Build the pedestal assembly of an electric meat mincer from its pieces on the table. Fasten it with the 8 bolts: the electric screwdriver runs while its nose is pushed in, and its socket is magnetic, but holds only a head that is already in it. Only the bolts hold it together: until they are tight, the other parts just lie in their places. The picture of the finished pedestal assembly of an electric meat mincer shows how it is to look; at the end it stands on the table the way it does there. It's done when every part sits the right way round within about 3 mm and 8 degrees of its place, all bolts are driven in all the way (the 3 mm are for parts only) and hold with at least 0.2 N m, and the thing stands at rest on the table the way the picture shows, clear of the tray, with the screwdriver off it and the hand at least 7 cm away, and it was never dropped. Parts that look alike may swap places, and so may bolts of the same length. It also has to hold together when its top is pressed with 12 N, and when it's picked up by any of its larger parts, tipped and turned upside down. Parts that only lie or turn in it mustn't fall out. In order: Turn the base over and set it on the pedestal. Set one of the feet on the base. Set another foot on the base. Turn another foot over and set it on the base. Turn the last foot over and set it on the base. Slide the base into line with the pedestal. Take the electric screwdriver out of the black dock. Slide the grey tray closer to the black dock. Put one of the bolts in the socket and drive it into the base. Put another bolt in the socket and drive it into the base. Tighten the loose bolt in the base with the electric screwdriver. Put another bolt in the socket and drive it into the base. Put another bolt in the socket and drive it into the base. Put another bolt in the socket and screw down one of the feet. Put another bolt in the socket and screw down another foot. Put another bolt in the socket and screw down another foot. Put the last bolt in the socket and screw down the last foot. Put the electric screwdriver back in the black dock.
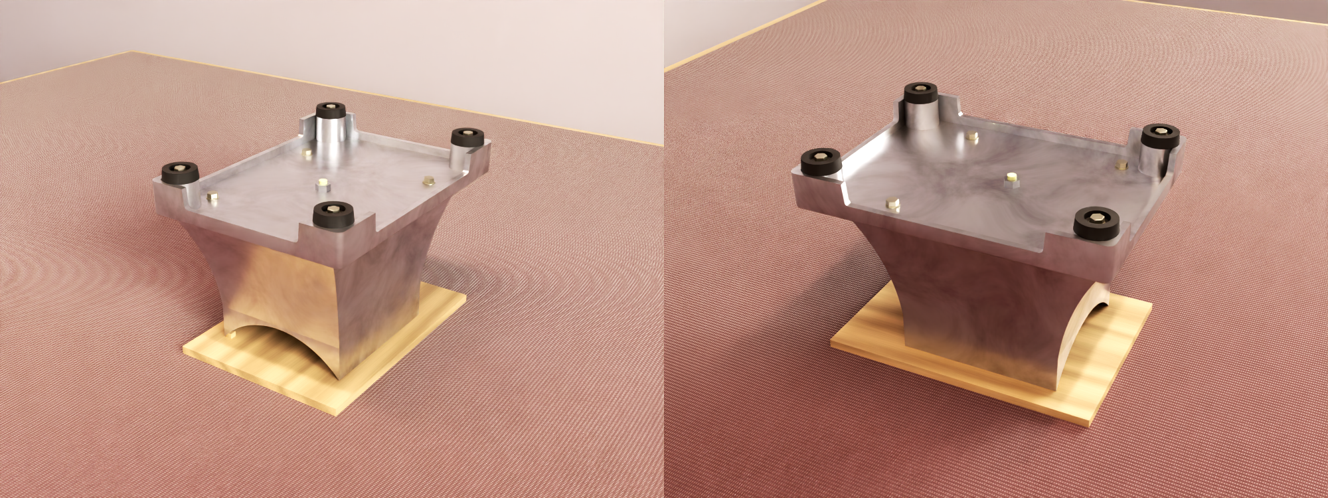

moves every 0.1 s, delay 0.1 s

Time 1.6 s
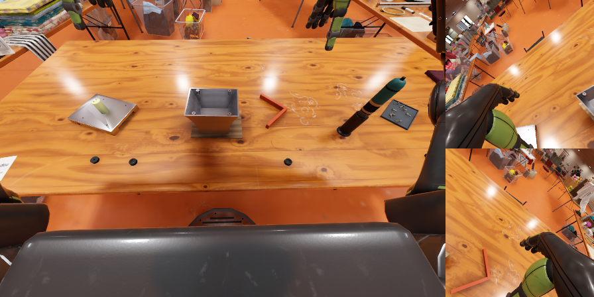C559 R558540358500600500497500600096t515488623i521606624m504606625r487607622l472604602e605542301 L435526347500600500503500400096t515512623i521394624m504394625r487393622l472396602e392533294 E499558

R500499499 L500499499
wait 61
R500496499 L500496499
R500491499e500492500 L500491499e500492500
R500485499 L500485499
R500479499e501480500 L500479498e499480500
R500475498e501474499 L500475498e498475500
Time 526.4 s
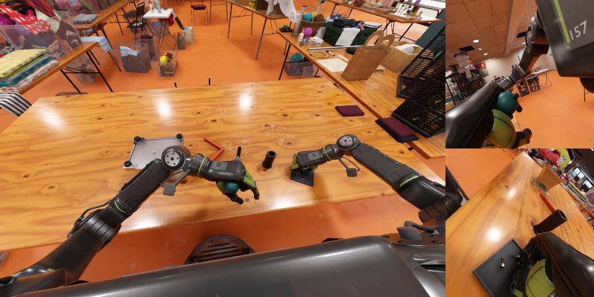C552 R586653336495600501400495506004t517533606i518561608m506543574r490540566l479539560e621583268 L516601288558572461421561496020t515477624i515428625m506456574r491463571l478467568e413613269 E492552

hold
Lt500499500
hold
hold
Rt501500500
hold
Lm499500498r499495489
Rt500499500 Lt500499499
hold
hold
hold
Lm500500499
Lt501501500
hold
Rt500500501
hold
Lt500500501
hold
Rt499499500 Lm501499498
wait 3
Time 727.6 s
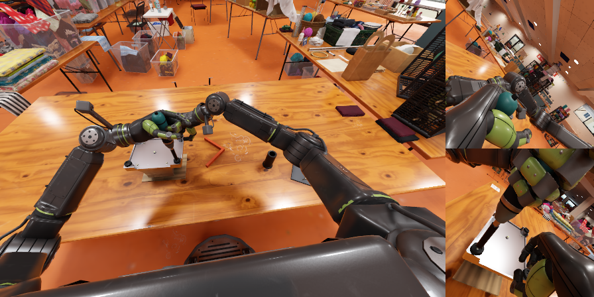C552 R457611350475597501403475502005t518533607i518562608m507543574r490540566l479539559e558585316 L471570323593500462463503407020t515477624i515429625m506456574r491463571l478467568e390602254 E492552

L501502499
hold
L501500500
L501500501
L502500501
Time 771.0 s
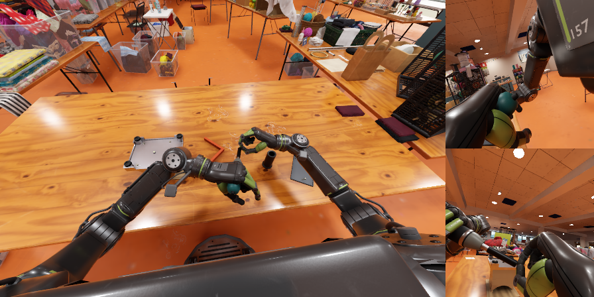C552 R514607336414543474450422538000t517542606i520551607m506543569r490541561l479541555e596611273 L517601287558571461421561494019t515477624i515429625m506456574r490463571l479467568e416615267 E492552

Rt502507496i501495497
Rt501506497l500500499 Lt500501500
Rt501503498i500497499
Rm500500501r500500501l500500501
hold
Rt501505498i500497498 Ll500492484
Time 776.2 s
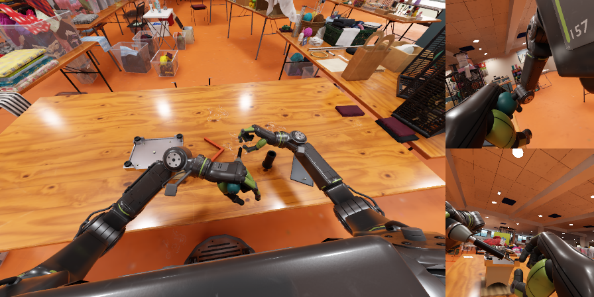C552 R515610342414544474449422538004t517533607i518561608m506544574r490540566l479539559e593611278 L517601287558571460421561495021t515478624i515429625m506456575r491463571l479467568e416615267 E492552

hold
Lm500500498
Lr499495489
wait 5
Lm499500498
hold
hold
hold
Ll501492483
Lt499500501m500500498l500492484
Ll500492484
R499500502 L498497501l500494484
R500502508 L495494506498498500500t500499500
R495502513501501497500 L491489513494496499500m501500498
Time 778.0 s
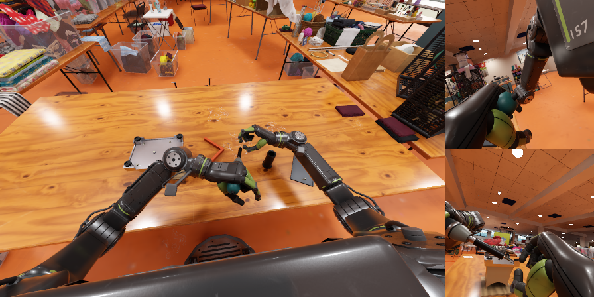C552 R515610343414544474449423538004t517533607i518561608m506544574r490540566l479539559e592611278 L516601287558571460421561495021t514478625i515429625m506456574r490463571l478467568e416615267 E492552

R484500517503502492500 L485483521490495499500
R473497519504503488500 L480479526487494499500
R465496520505503485500 L476479530485492498500l501494484
R462495520506504483500 L475480531485492498500t501499499
R462495520507505483500e489482528 L476480531485492498500
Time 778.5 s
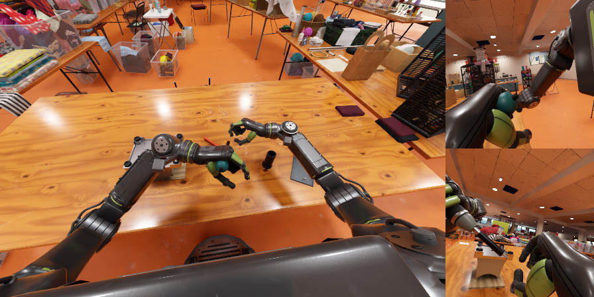C552 R506611352421558479439430536004t517533607i518561608m506544574r490540566l479539559e588607288 L508593299564560453425560474020t514478625i515429625m507456574r490463571l478467568e413612269 E492552

R463496519507504484500 L477479531485492498500
R463496519507504484500 L477479532485492498500m499500499
R462496519507505483500 L477479532485492498500
R462495520507505483500 L476478531485492498500
R461496520506504483500 L475477529485492498500
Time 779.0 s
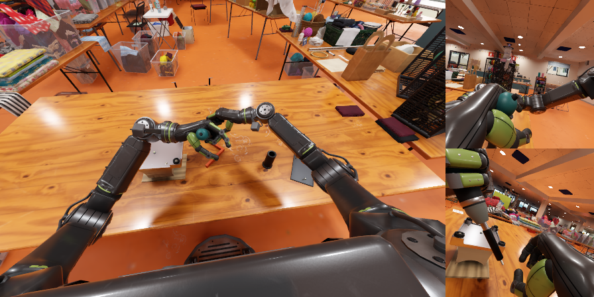C552 R488611363439579491423445533004t517533607i518561608m506544574r490540566l479539559e579597303 L498583315573543448432552449020t515477624i515429625m506456574r490463571l479467568e409607272 E492552

R460497519506504483500 L475477528485492499500l501494485
R461498517506504484500 L477478527485492499500m500500498
R465498516506504486500 L478478527485492498500e489484509
R474499513505503489500 L479478528485492498500
R483499509504502492500 L479477529484492499500
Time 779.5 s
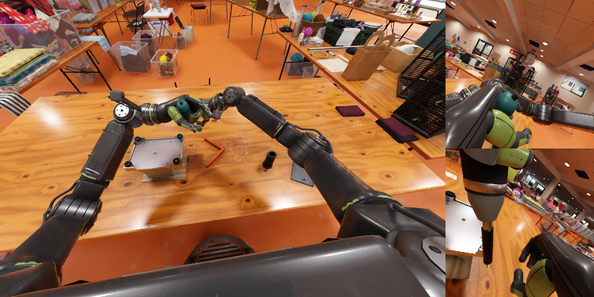C552 R468611374466594504412467534004t517533607i518561608m506544574r490540566l479539559e559584316 L485571331582524449443536426019t515477624i515429625m506456574r490463571l479467568e404600276 E492552

R491499505503502495500 L480476530484492499500
R497499501 L480477529485491499500
L481481526486492499500t499500500m501500498
L484491522488494499500
L488502516491495499500l500494485
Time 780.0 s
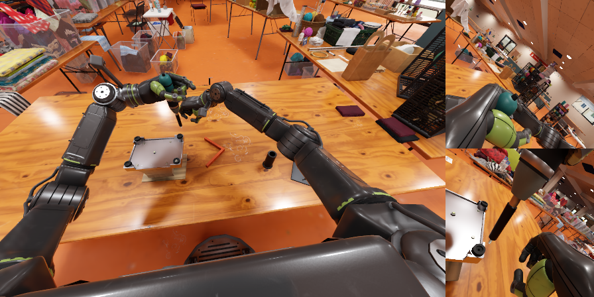C552 R461611378476597510410475536004t517533607i518561608m506544574r490540566l479539559e552580318 L472558349591505458458510410019t515477624i515429625m506456574r490463571l478467568e400591281 E492552

L495514508496497500500t500501500
L499519502
L500516499t500501501m500500498
L500509498
Lm499500498l501493485
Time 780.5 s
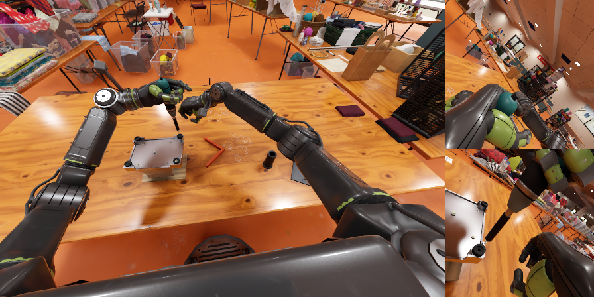C552 R462611378476597510410474536004t517533607i518561608m506544574r490540566l479539559e552580318 L469564354593500462462503407021t514478624i515429625m507456574r490463571l478467568e401593280 E492552

L502500499500500501500t501499500
hold
L501498499
Lt500498499
R501498499
hold
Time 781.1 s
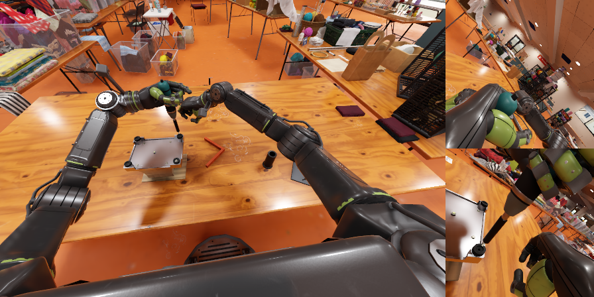C552 R462611378476597510410474536004t517533607i518561608m506544574r490540566l479539559e552580318 L468565354593500462462503407021t515478625i515429625m506456574r490463571l479467568e401593279 E492552

hold
Lr500495488l500494485
Lm501500499
Lt500501500
Lt500501501
hold
Ll501494485
hold
Lm499499498
hold
Lr499495489
hold
Lt500499499
hold
Lt500499499m500500498
hold
